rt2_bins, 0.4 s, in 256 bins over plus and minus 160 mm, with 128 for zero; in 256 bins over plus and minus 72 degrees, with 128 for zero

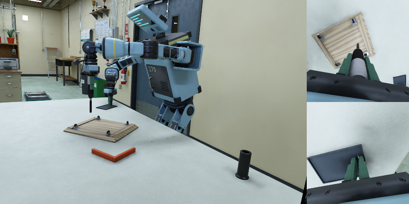R 336 -289 21, 0 0 -100, -87 -49 0, 7. L 641 166 231, 0 0 -100, 0 -100 0, 31. Base. Camera 1022 1359 419, -54 -81 -20, -84 54 6

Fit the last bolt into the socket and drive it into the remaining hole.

0 129 128 122 128 128 127 235 128 128 128 128 128 128 254 128 128 128
